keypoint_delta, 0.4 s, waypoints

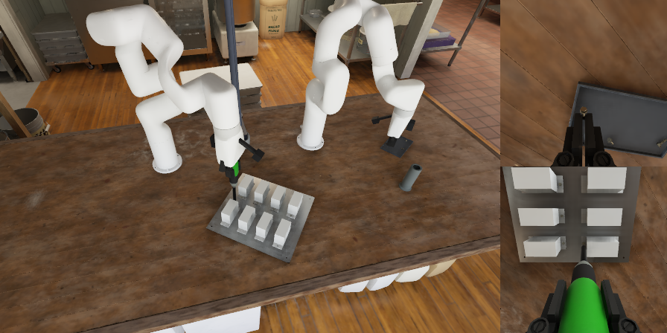R -54 640 625, 6 100 -2, -42 1 -91, 34. L 633 810 958, 4 100 -5, 51 2 86, 2. Camera 1624, 0 71 70, 100 0 0

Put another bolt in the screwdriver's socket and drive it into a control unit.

R500499500486500469514500531 L470491469478499469469495492
